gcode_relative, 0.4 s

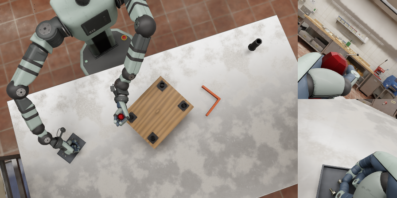R 539 -459 1, 2 49 -87, 99 -10 -3, 0, tips 14 33 90, 16 44 92, 6 36 62, -8 34 55. L 601 -196 332, 34 -94 8, -94 -34 -7, 0, tips 30 -54 86, 16 -29 61, 4 -28 60, -7 -25 56. Base. Camera 725 -89 1418, -13 8 -99, 55 83 0

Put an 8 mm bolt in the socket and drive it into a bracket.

T1 M100 (thumb) 1.0 0.0 -1.9
T1 M100 (index) 1.2 -1.8 -1.6
T1 M100 (middle) 0.1 0.0 -3.1
T1 M100 (ring) 0.0 0.7 -3.0
